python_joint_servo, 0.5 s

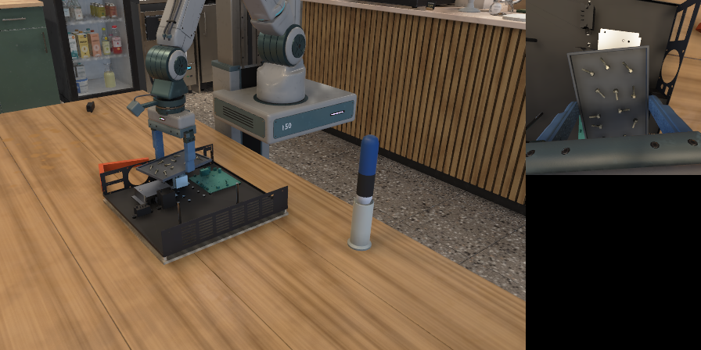R joints 74 33 4 114 -5 33 10, 212 -438 858, 0 -1 -100, -97 -23 0, 96. Torso joints 505. Base. Camera 1141 -876 1304, -72 54 -43, 60 80 0
arm.servo_j([1.291, 0.576, 0.074, 1.985, -0.082, 0.584, 0.179])
arm.gripper.move(0.096)
torso.move(0.505)
base.move(0.000, 0.000, 0.000)

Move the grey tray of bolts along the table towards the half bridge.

arm.servo_j([1.534, 0.530, 0.082, 2.082, -0.087, 0.534, 0.002])
arm.gripper.move(0.086)
torso.move(0.506)
